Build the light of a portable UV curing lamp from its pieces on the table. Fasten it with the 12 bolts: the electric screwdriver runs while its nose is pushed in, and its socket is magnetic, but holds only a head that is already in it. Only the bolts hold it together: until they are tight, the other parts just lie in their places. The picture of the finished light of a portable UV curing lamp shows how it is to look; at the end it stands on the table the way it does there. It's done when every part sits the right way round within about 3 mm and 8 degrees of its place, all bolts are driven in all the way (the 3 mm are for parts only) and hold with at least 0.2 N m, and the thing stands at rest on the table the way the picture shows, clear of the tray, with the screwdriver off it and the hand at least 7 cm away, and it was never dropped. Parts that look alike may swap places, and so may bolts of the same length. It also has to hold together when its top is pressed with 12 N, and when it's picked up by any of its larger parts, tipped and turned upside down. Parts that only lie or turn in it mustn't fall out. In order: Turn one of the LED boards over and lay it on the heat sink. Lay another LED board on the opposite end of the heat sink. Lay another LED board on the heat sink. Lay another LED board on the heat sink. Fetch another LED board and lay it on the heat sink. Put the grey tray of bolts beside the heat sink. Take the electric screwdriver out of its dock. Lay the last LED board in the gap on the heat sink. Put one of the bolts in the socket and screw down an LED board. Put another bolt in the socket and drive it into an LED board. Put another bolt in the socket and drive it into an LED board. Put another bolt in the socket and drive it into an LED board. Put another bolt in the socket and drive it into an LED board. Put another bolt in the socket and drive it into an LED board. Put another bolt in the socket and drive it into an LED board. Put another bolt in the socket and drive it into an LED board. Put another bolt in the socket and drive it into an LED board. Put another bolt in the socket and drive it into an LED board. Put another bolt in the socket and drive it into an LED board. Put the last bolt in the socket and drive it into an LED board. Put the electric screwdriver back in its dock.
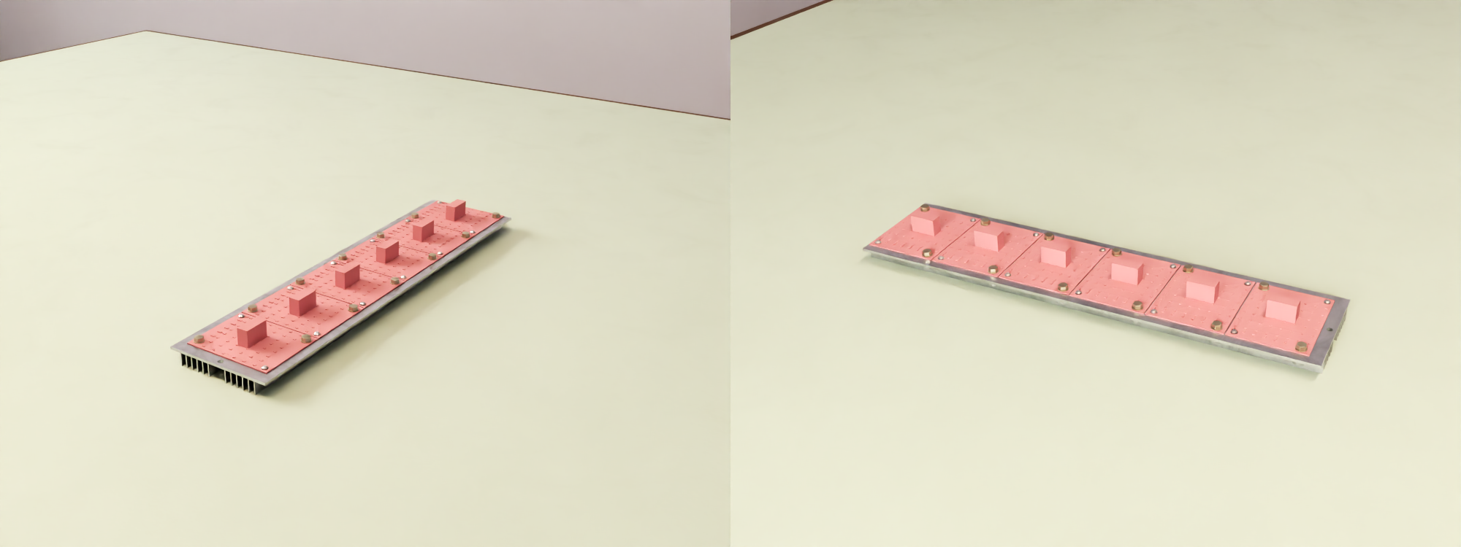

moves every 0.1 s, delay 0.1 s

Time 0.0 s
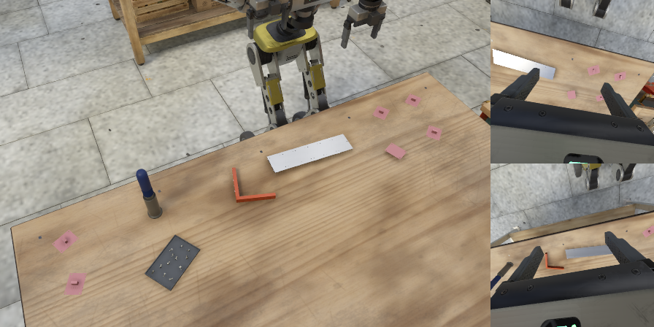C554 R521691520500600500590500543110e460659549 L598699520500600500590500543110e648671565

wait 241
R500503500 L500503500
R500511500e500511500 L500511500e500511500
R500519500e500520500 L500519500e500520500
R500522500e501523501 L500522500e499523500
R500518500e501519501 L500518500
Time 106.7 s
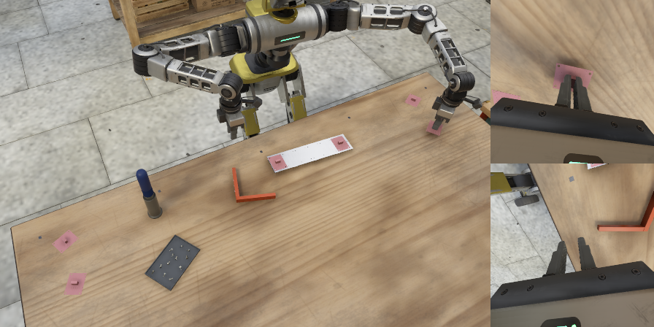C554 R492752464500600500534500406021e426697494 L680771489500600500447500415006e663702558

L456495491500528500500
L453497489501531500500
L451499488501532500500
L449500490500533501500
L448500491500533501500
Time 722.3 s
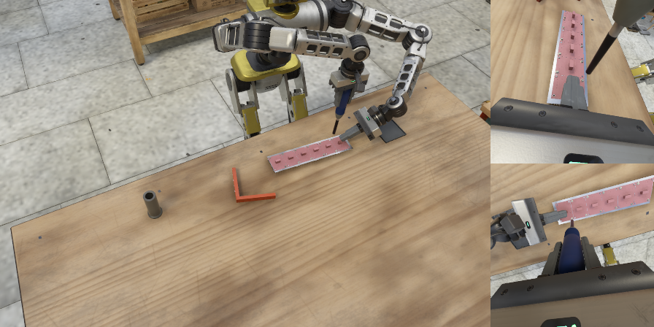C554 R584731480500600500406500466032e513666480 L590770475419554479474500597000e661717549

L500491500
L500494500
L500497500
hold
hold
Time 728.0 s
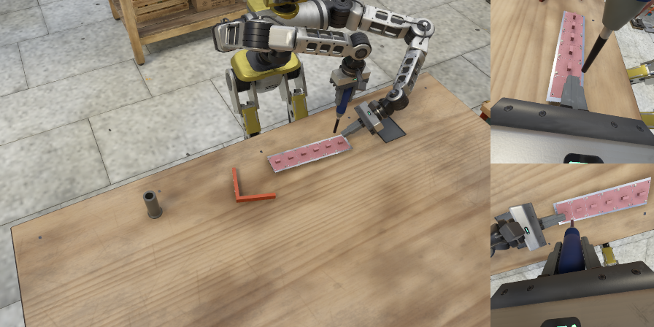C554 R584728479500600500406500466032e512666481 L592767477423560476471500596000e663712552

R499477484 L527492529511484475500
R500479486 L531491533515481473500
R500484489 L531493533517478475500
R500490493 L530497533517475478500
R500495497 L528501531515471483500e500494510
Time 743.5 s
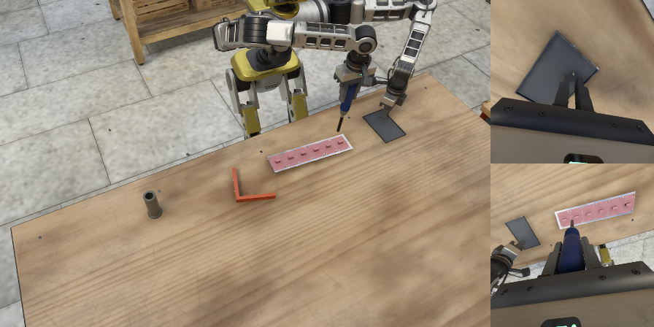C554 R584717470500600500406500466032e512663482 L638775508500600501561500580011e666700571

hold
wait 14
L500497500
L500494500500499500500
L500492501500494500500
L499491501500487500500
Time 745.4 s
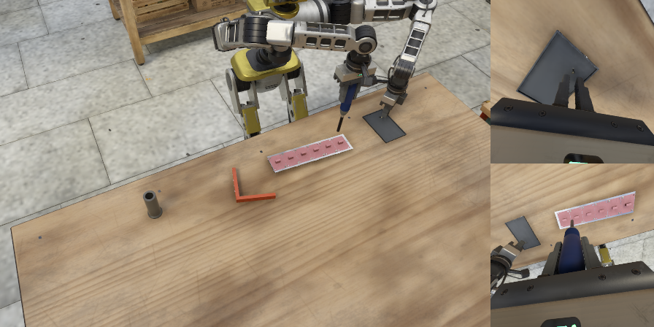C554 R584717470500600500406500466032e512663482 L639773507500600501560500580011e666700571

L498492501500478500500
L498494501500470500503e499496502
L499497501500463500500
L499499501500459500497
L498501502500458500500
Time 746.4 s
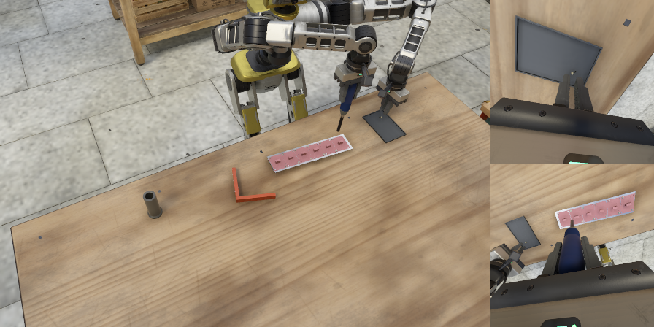C554 R584717470500600500406500466032e513664482 L637770509500600500443500582010e666699573

L498502501500457500500
L497501501500457500500e500498499
L498500501500457500500
L498501501500457500500
L498502501500457500500
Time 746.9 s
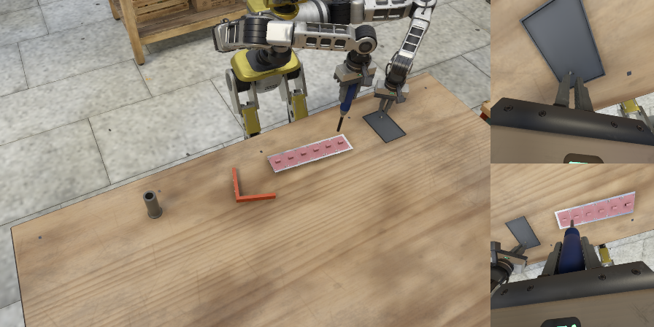C554 R584717470500600500406500466032e512664482 L636771509500600500401500516010e666699573

L498501501500457500500
L498501501500457500500e500498499
L498501501500457500503
L498501501500459500500
L498503502500461500496
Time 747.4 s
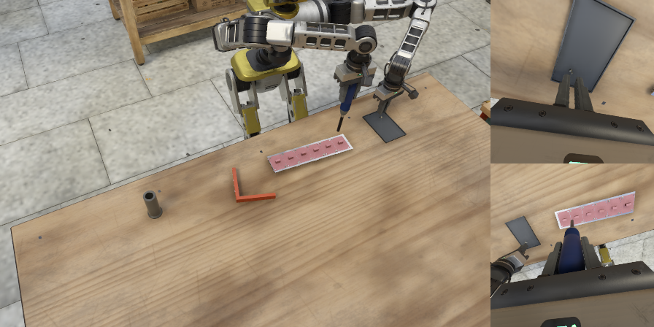C554 R584717470500600500406500466032e512663482 L635772510500600500420500440013e666699573

L499504501500468500500
L499505501500476500500
L499506500500485500500
L499505500500493500500
L500503500
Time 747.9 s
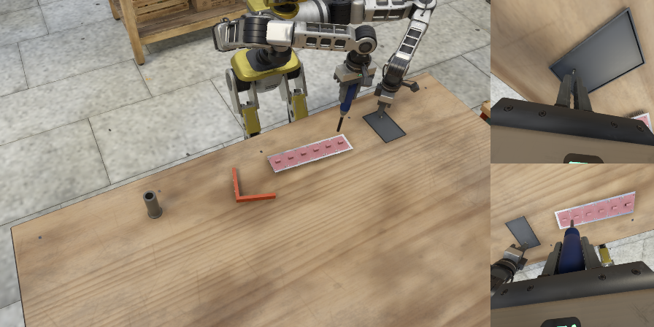C554 R584717470500600500406500466032e512663482 L634774510500600500461500408007e666701573

hold
hold
hold
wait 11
L500501500500499500500
L499501499
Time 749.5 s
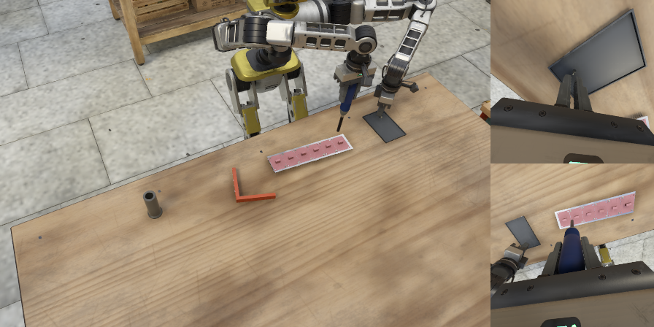C554 R584717470500600500406500466032e512663482 L634775510500600500463500407007e666701572

L499503499500499500500
L499505500
L499507500e500498497
L499507500
L500506500
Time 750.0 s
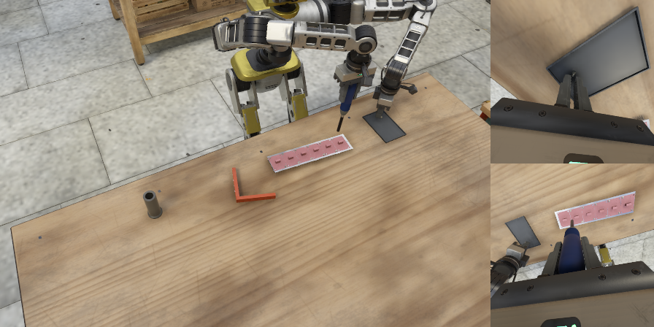C554 R584717470500600500406500466032e512663482 L634777510500600500464500407007e666701571

L500505501
L500504500
L500502500
hold
L500501500500500500492
hold
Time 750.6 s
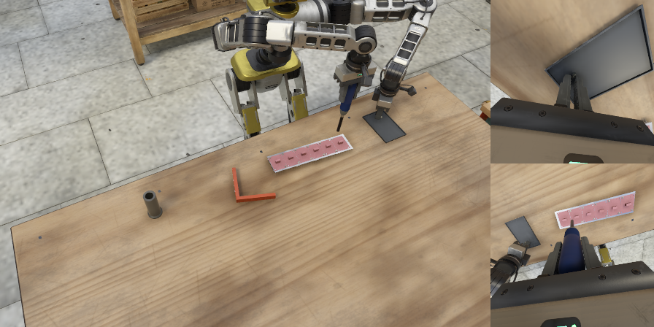C554 R584717470500600500406500466032e512663482 L634779510500600500464500407008e666701570

hold
hold
hold
hold
hold
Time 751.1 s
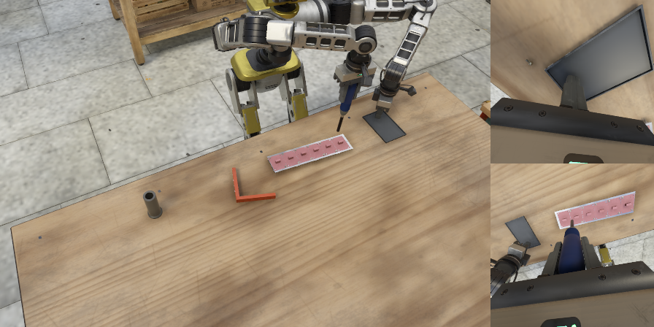C554 R584717470500600500406500466032e512663482 L634779510500600500464500407000e666701570

hold
hold
hold
L500501500500500500514
L500501500500500500510
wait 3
L500499500
L500496500
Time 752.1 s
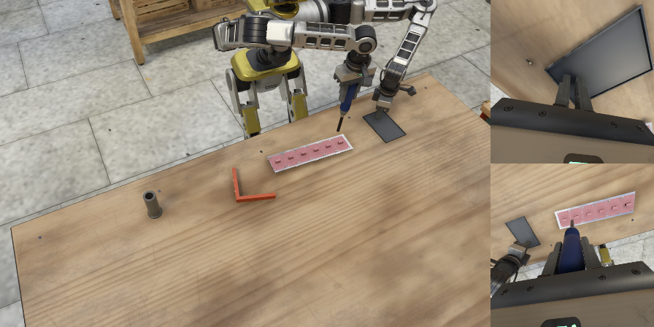C554 R584717470500600500406500466032e512663482 L634779510500600500464500407010e666701570

L500492500
L500489500
L499490500
L500492500
L500495500
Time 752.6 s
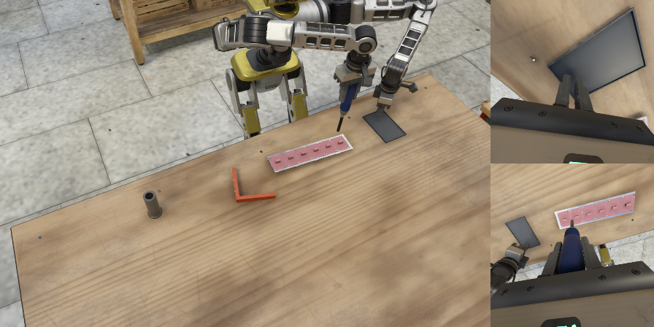C554 R584717470500600500406500466032e512663482 L633775510500600500464500407010e666700571

hold
L500499500
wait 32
L500499500
L500496501
L500491500500500500505
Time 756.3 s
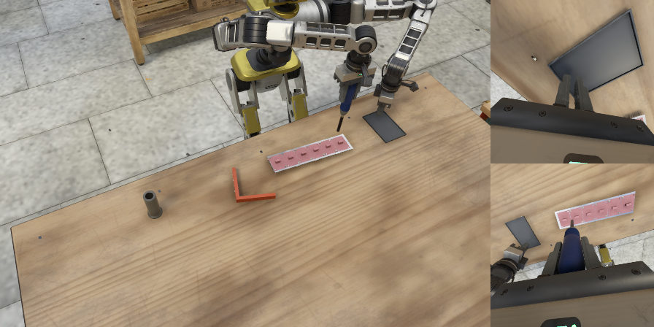C554 R584717470500600500406500466032e512663482 L634774510500600500464500407010e666700572

L500485499500502500500
L501481497500505500517
L503478494500512500500
L506476489500521500538
L507477485500530500500e498489490
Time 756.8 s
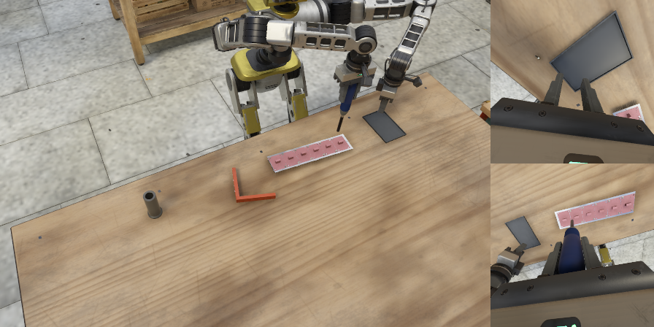C554 R584717470500600500406500466032e512663482 L634765509500600500456500410032e666698573

L507481483500534500537
L506486483500533500500
L504493487500528500511
L503500491500520500500
L502504495500512500500
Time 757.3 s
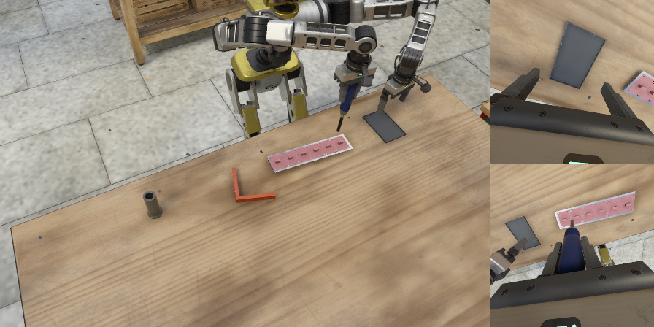C554 R584717470500600500406500466032e512663482 L637756500499600500415500448110e665694567

L501506498
L500506499
L500503500
hold
hold
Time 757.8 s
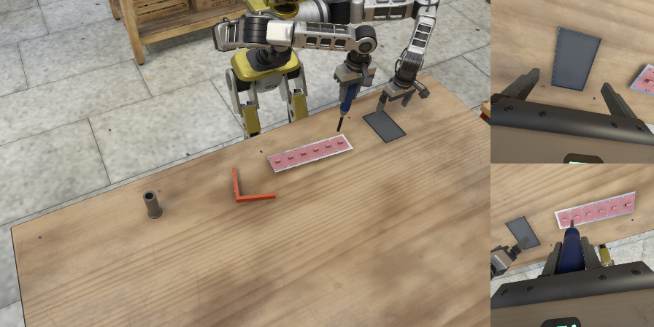C554 R584717470500600500406500466032e512663482 L638759499499600500410499457110e665695565

hold
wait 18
L500500500500500500488
L501502504500504500500
L501505509500509500462
L502509518500516500500
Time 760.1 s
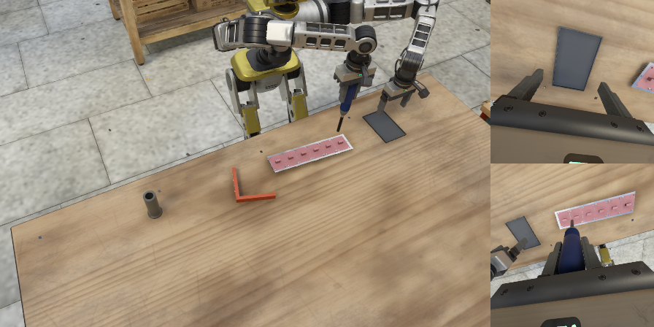C554 R584717470500600500406500466032e512663482 L638759500499600500408500461083e665695566

L503514526500524500460
L504518533500532500460
L504521537500536500471
L504521535500533500500
L503519529500526500495
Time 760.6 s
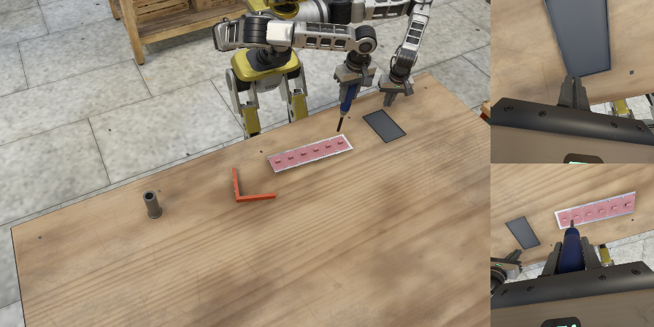C554 R584717470500600500406500466032e512663482 L640768516500600500401500512004e666702581

L502514518500517500500
L501509509500509500500
L500505503
L500502501
hold
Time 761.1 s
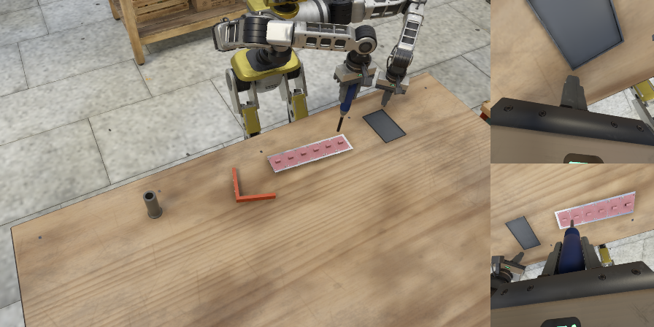C554 R584717470500600500406500466032e512663482 L641774523499600500406500534000e665706590

hold
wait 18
L500504499
L499508497
L499509497
L499508496
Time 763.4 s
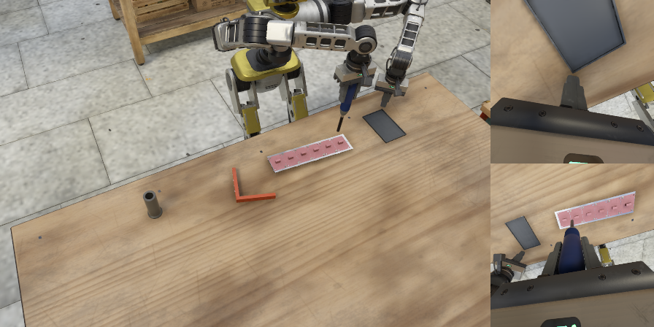C554 R584717470500600500406500466032e512663482 L641776522499600500406499533000e665706589

L498505495
L498502494
L498500494
L498499494
L498499494
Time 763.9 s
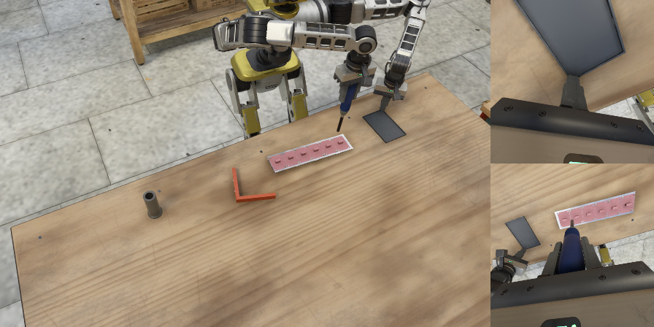C554 R584717470500600500406500466032e512663482 L640778519499600500406499533000e666705585

L498498495500500500514
L500494500500500500508
L503489505500500500506
L503488508
L502490507
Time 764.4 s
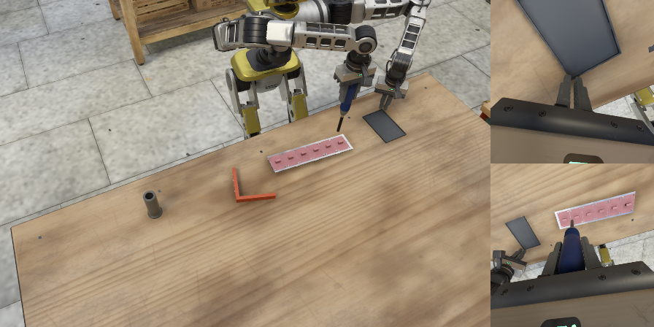C554 R584717470500600500406500466032e512663482 L640775519499600500406499533009e666705584

L501494504
hold
hold
hold
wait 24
L500498500
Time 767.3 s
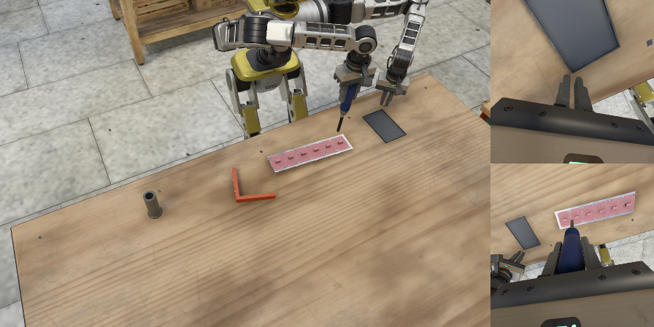C554 R584717470500600500406500466032e512663482 L640773521499600500406499534009e665705587

L499495501
L499490500500500500503
L500485498500498500500
L499481492500493500521
L498478485500486500500
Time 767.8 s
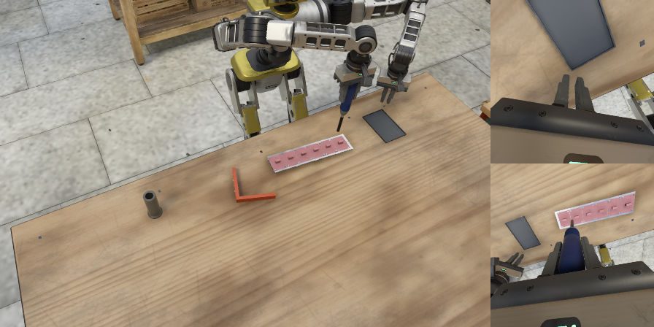C554 R584717470500600500406500466032e512663482 L640767520499600500405499531027e665704588

L497477476500477500537
L497479468500468500500
L497484465500465500536
L497490467500466500500e498486465
L497496474500473500511
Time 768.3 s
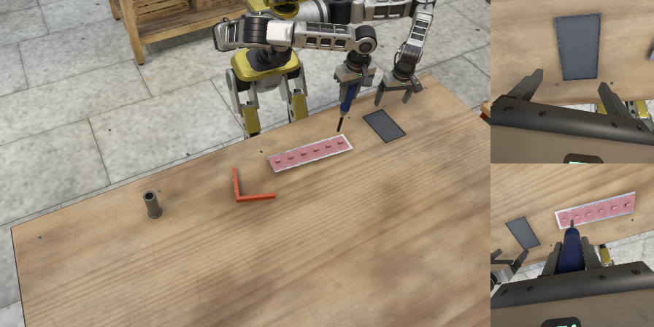C554 R584717470500600500406500466032e512663482 L638757505499600500402499481099e666699574

L498501482500482500500
L499506491500490500500
L500507497
L500505500
L500502501500500500500
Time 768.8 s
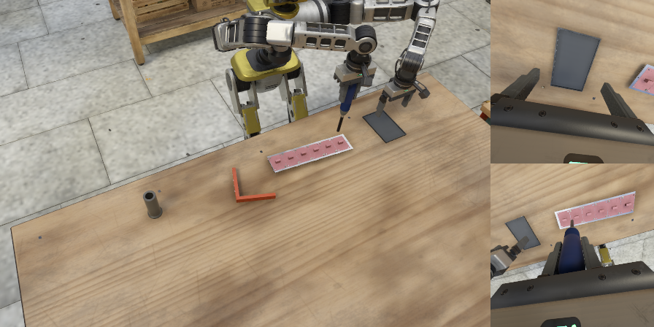C554 R584717470500600500406500466032e512663482 L638759498499600500409500458110e665696565

hold
hold
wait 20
L498501501500498500488
L494504503500494500500
L487508507500487500468
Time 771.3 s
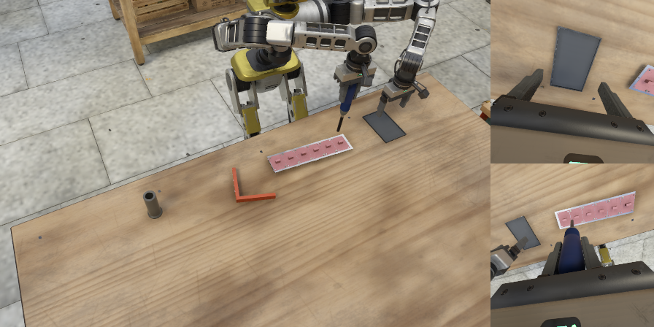C554 R584717470500600500406500466032e512663482 L637759499499600500410500455098e665697565

L479512512500478500500
L473516516500471499460
L468520520500466500460
L467522520500466500471
L473520516500471500500e499503493
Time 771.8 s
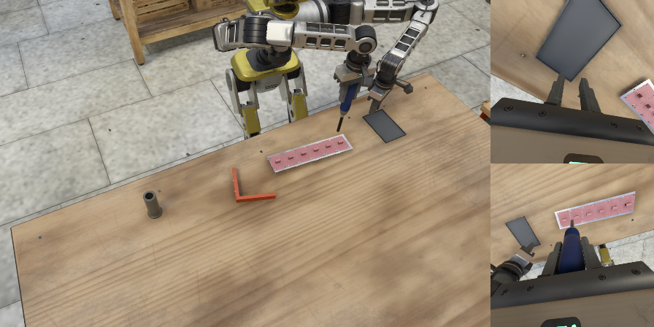C554 R584717470500600500406500466032e512663482 L624768507500600500442500419011e665699565

Re500499500 L481515511500479500495
L490510506500487500500e500502496
L495506503500494501500
hold
hold
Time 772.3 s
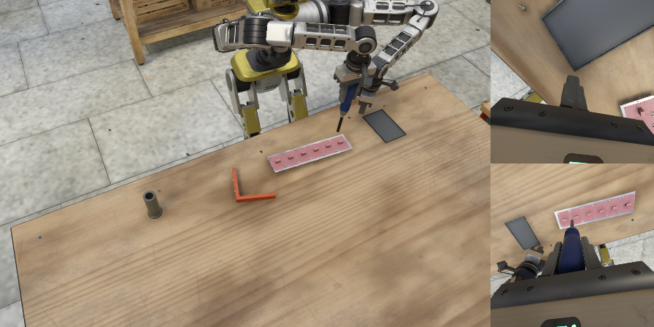C554 R584717470500600500406500466032e512664482 L617774511500600500466500406000e665701562

L500500500
hold
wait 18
L500503500
L500507500
L500509499
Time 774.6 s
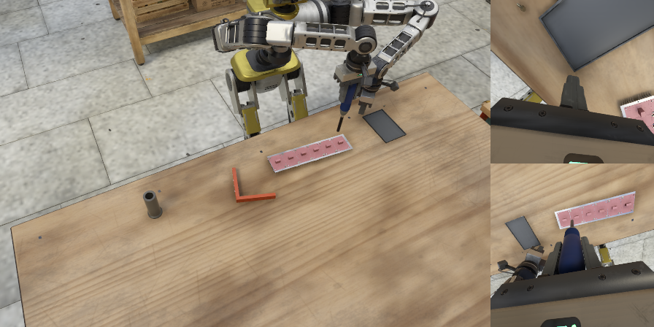C554 R584717470500600500406500466032e512664482 L617775511500600500466500406000e665701562

L501508498
L503505498
L505502498
L506501498
L506500498
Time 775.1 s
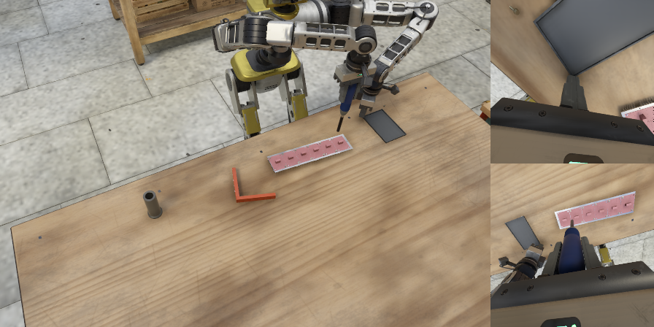C554 R584717470500600500406500466032e512664482 L618778510500600500466500406000e665702561

L506499498
L505497499500500499514
L500492500500500499508
L495487502
L493487502500500500504
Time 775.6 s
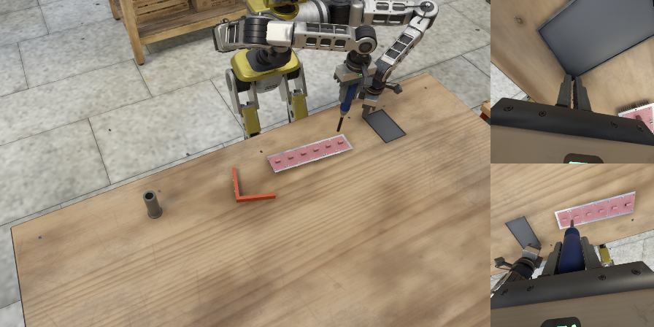C554 R584717470500600500406500466032e512664482 L620776510500600500466501406006e665702562

L494491502
L497495501
hold
hold
hold
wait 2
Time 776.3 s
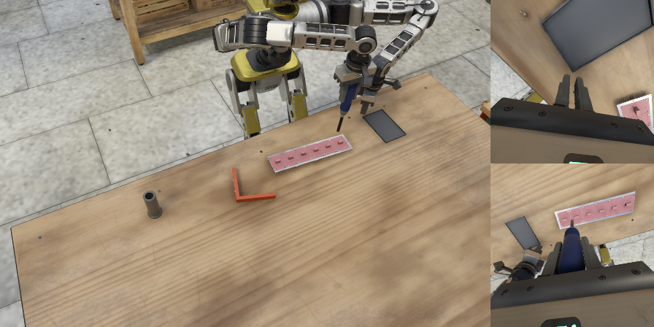C554 R584717470500600500406500466032e512664482 L618772510500600501466501406010e665700562

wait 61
L499497500
L499493500500500500505
L501487499499501500500
L504483498499504500517
L509479495500511500500
L516477490501518500538
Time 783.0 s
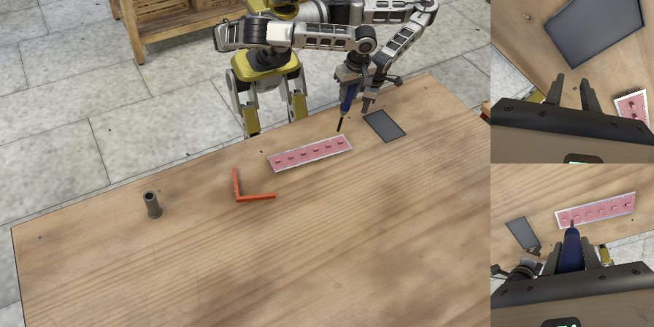C554 R584717470500600500406500466032e512664482 L618767510500600500464500407032e665699564

L525478485501528500500e500492505
L532481482500535500537
L532486482500535500500
L527492484500531500511
L519500489500523500500
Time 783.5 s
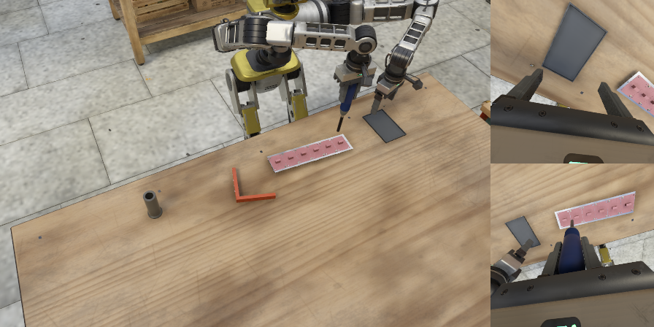C554 R584717470500600500406500466032e512664482 L632756502500600500423500437099e665696566

L513505493500515500500
L507507497
L502506499499502499500
L500504500
hold
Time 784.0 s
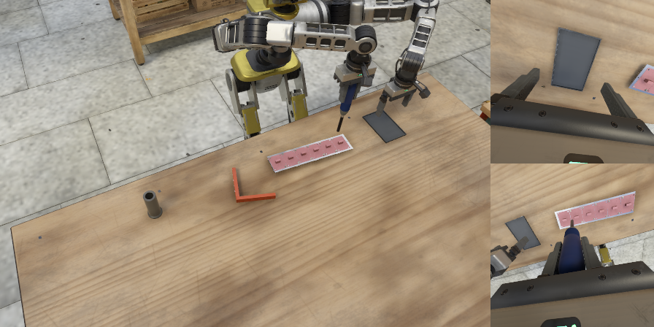C554 R584717470500600500406500466032e512664482 L638758498500600500409500458110e665697565

hold
hold
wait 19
L500500500500500500488
L497501502500497500500
L493504505500492500462
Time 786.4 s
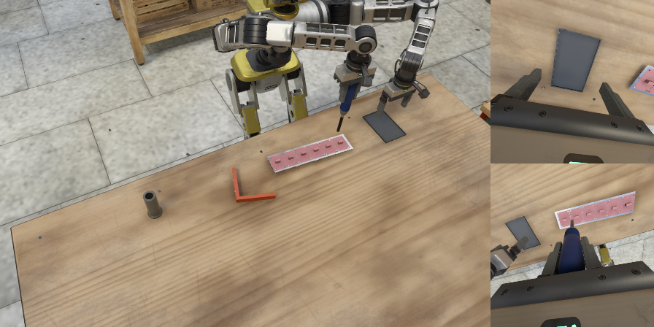C554 R584717470500600500406500466032e512664482 L638759498500600500410500457098e665698565

L485508509500484500500
L476512513500476500460e500500500
L470517517500470500460
L467520520500465500471
L469522519500467501500
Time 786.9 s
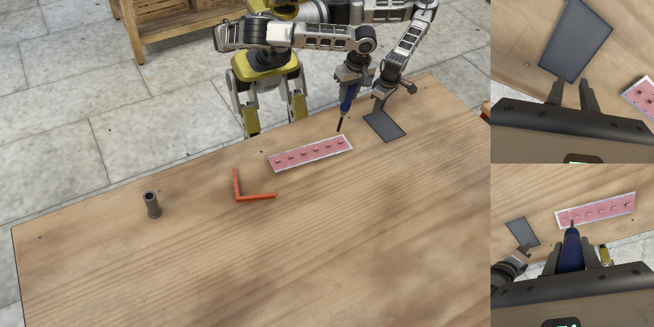C554 R584717470500600500406500466032e512664482 L626765505500600500434500425011e665698565

L475520515500473501495
L484515509500481500500
L491510505500490500500
L496506502500496500500
hold
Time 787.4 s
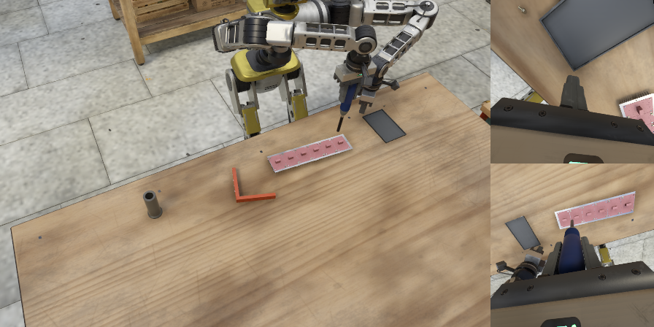C554 R584717470500600500406500466032e512664482 L617774511500600500466500406000e665701562

hold
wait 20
L500502500
L500507500e500499498
L501510500
L502510499
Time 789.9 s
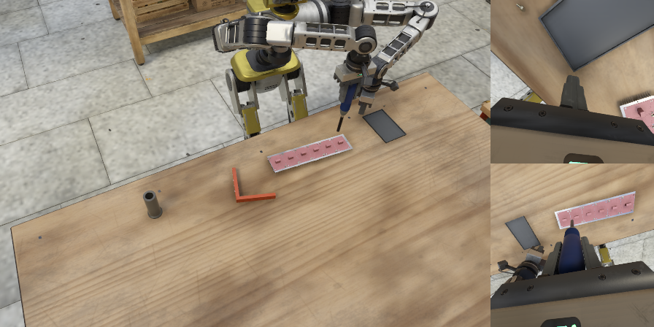C554 R584717470500600500406500466032e512664482 L617775511500600500466500406000e665702561

L502507499
L504503498
L506500498
L507500498
L506499498
